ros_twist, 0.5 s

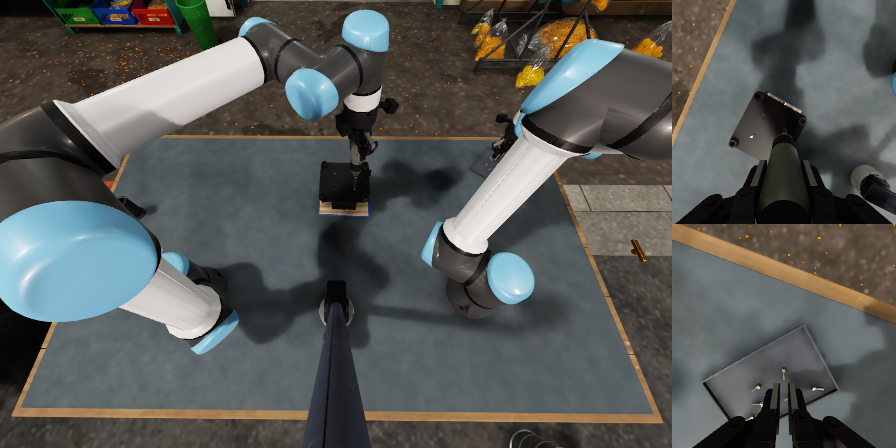R 577 -614 50, 0 0 -100, 34 -94 -1, 8. L 369 -51 310, 1 -2 -100, -88 -47 0, 36. Camera -99 1 842, 43 0 -90, 1 -100 0

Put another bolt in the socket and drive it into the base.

right_twist: {linear: {x: 0.000, y: 0.000, z: 0.000}, angular: {x: 0.00, y: 0.00, z: 0.00}}
right_gripper: {position: 0.009}
left_twist: {linear: {x: -0.002, y: -0.002, z: 0.006}, angular: {x: 0.00, y: 0.00, z: 0.00}}
left_gripper: {position: 0.027}
